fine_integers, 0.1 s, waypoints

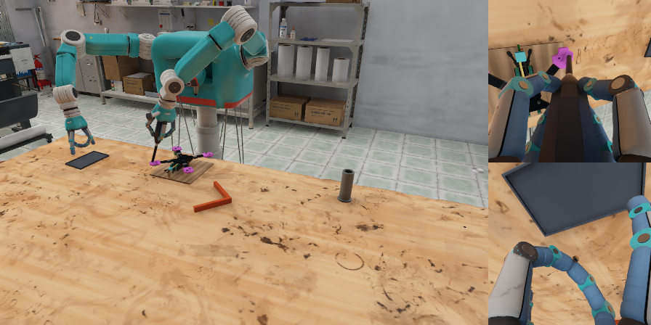R 512 -292 80, 8 24 -97, -31 93 20, 0, tips 0 -5 110, 75 0 122, 0 6 111, -75 0 122. L 472 54 171, -1 -37 -93, 67 -69 26, 27, tips 0 20 122, 20 0 122, 0 -20 122, -20 0 122. Base. Camera 1450 790 635, -83 -34 -44, -38 93 0
51177,-29188,7958,-4649,29741,3420,0,0,-533,11050,7550,0,12180,0,556,11125,-7536,0,12213,47170,5412,17126,26011,10063,-2025,2679,0,2005,12152,2045,0,12152,0,-2014,12192,-1972,0,12182,0,0,0

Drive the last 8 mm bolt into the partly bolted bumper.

50085,-27753,8309,-10712,27318,3631,0,0,366,10202,7516,0,12195,0,-785,10020,-7623,0,12174,47146,5511,18154,26001,9995,-2014,1169,0,-443,10609,-1460,-300,9552,100,1591,9494,1525,-300,9588,-5,-3,2
